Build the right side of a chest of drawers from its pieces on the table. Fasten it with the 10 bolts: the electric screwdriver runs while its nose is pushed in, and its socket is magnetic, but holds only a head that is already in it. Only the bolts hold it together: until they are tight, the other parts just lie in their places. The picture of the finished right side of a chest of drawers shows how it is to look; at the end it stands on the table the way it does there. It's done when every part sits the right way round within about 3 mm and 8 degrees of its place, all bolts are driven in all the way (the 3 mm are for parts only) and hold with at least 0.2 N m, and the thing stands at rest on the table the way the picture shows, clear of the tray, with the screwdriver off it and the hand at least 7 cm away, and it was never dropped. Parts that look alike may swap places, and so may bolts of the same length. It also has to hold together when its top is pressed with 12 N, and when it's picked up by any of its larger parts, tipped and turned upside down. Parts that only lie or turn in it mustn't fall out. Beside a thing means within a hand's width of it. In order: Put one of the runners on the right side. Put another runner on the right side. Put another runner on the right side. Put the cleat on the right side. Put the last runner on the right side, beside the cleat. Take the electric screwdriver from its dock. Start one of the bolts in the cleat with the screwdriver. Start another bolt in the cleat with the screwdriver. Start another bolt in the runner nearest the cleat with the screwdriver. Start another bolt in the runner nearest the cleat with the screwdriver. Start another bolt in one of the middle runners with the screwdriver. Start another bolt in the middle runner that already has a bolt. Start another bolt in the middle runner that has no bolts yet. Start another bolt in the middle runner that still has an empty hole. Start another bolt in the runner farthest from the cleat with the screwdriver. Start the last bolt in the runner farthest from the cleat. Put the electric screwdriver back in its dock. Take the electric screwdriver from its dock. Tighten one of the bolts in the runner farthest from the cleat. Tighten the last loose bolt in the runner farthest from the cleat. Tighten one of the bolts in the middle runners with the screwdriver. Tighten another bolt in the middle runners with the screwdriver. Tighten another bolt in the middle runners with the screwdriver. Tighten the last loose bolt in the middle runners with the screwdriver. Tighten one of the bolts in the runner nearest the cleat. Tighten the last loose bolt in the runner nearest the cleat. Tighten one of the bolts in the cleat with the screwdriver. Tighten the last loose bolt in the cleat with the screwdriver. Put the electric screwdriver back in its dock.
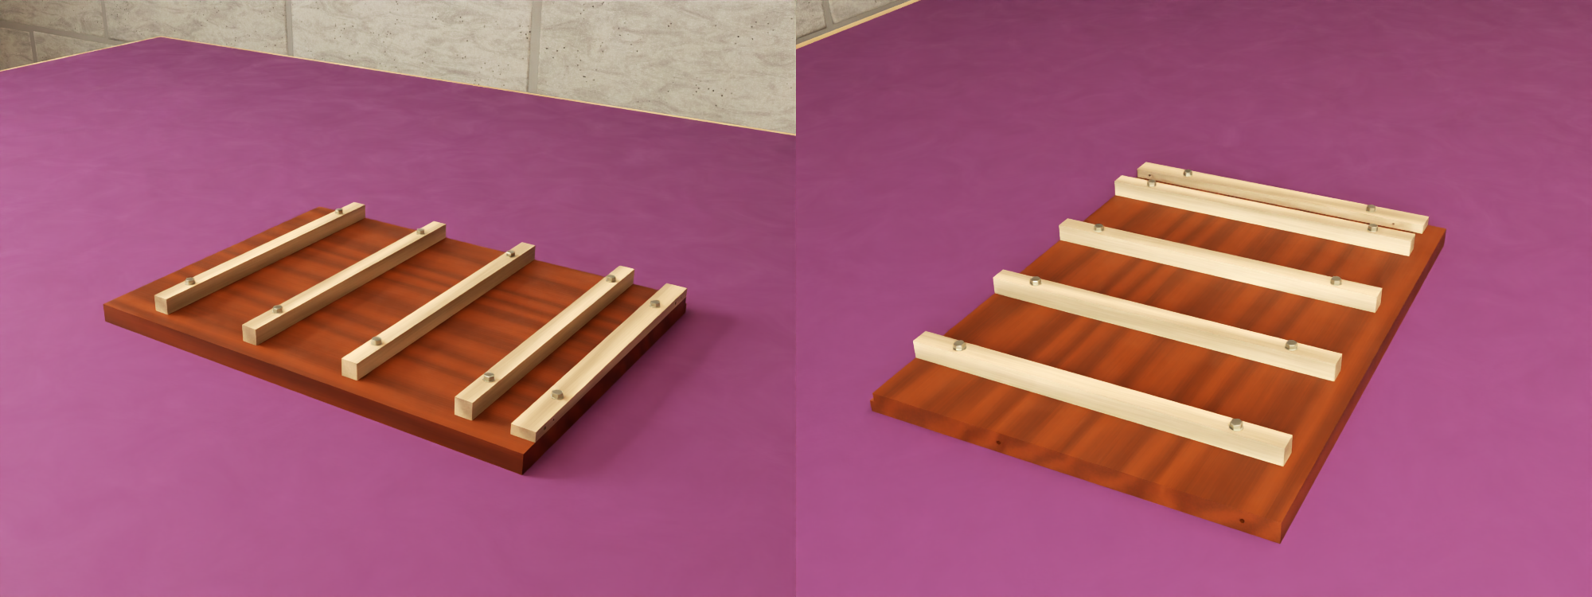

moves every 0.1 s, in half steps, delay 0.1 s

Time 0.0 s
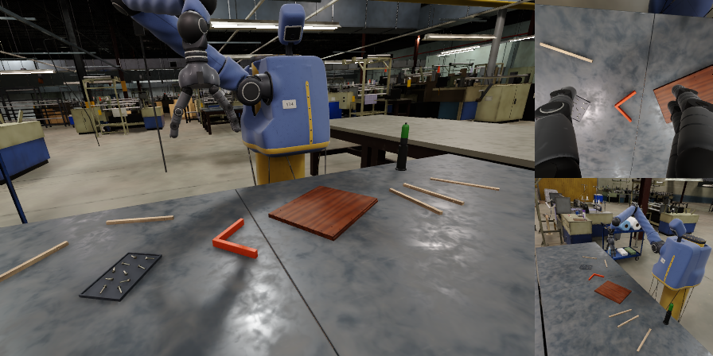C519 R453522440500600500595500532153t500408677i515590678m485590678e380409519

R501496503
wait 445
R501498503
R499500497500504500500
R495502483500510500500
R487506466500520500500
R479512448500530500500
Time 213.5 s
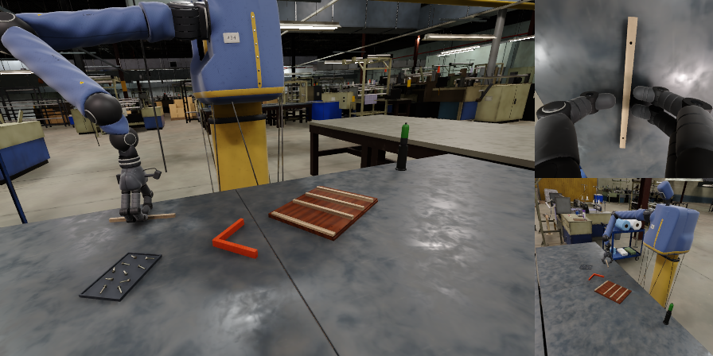C519 R390593439500600501506501400024t500476659i515523660m485523660e306445472

R501506498
hold
Rt500506500i500495500m500496500
hold
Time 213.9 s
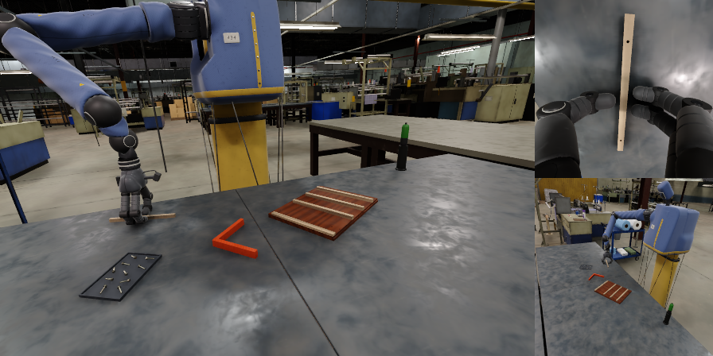C519 R390594439501600500506500400022t500477658i515522660m485522660e307446471

Rm500496500
R501500503t500503500i500495500m500496500
Rm500496501
Rt500502501i500496501m500496501
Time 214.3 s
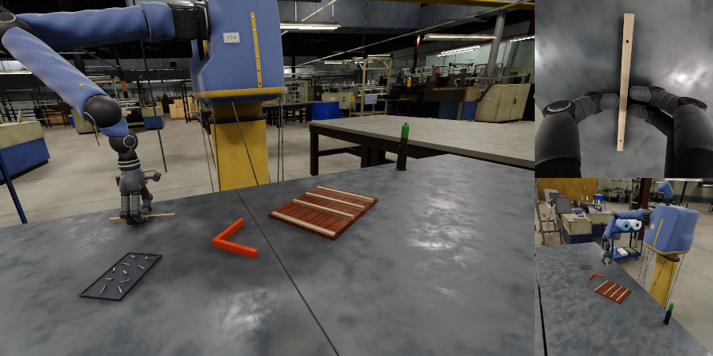C519 R390594438501600500506500400011t500483658i515516660m485517659e307446471

Rt500499500i500500501m500500501
Rt500505497i500496498m500496498
Rt500510493i500491495m500492495
Rt500511493m500491495
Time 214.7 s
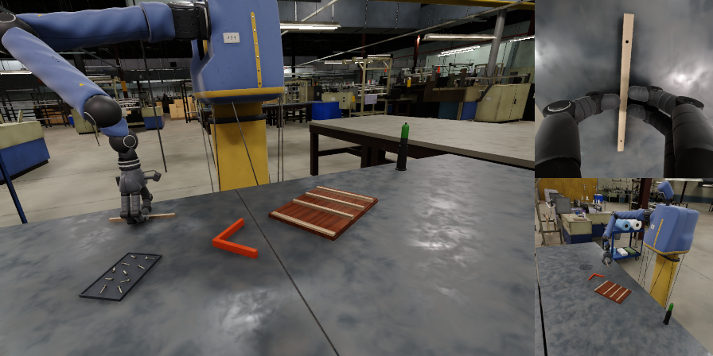C519 R390594438501600500506500400008t500484657i515514659m485515659e307446471

Rt500510495i500491496m500492497
Rt500509496i500492497m500493498
Rt500508496i500493497m500494498
Rt500507497
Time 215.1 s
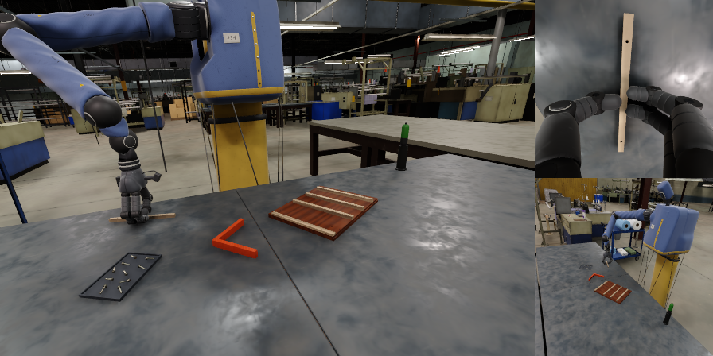C519 R390594439501600500506500400006t500485657i515513659m485513659e307446471

Rt500506497i500494498m500495498
Rt500505497i500495498m500496498
hold
Rt500505498m500497499
Rt500504498i500496498
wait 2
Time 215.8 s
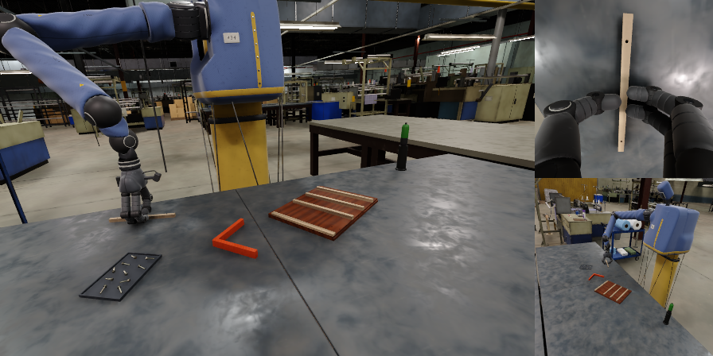C519 R390594439500600500506500400006t500485657i515513659m485514659e307446471

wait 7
Rt500504499i500497499
Rt500503499m500498500
R501496503t500502499m500499500
R501494503i500498499
R501492503t500502499
